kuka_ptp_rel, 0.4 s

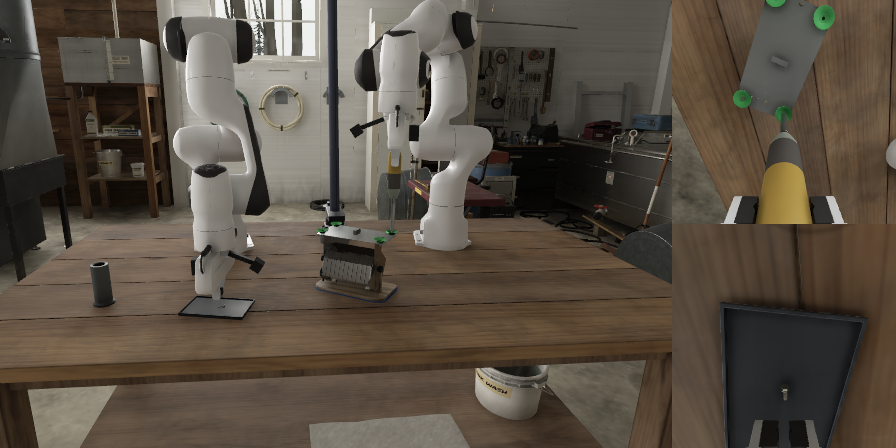R joints 8 19 -1 148 2 12 101, 494 -312 42, 0 0 -100, 99 -12 0, 7. L joints 4 -23 30 140 13 61 -76, 409 105 331, 0 0 -100, -98 21 0, 32. Camera 1491 -138 473, -96 9 -27, 9 100 1

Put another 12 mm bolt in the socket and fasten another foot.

R: GRIP(8.3)
L: PTP_REL {A1 0.14, A2 -0.23, A3 0.01, A4 0.31, A5 0.14, A6 -0.09, A7 0.02}
L: GRIP(0.8)
